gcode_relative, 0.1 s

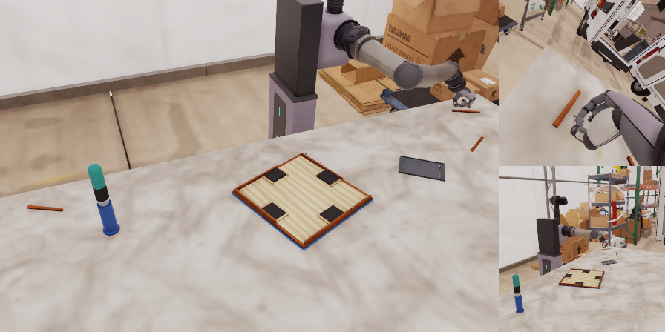R 465 -360 30, 5 12 -99, 90 -44 0, 0, tips 16 34 90, 16 45 91, 6 37 57, -8 35 50. Base. Camera -847 -1501 914, 27 74 -61, 94 -34 0

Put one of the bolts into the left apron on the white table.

G91 G1 X-0.7 Y-1.9 Z-3.0
